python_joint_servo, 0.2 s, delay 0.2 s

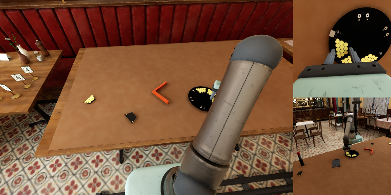R joints 34 39 -9 95 12 47 -19, 467 -347 22, 3 5 -100, 50 87 5, 46. Torso joints 405. Base. Camera 9 141 652, 63 -7 -77, -12 -99 0
arm.servo_j([0.591, 0.681, -0.155, 1.665, 0.204, 0.823, -0.335])
arm.gripper.move(0.046)
torso.move(0.405)
base.move(0.000, 0.000, 0.000)

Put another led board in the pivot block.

arm.servo_j([0.588, 0.656, -0.160, 1.659, 0.198, 0.853, -0.329])
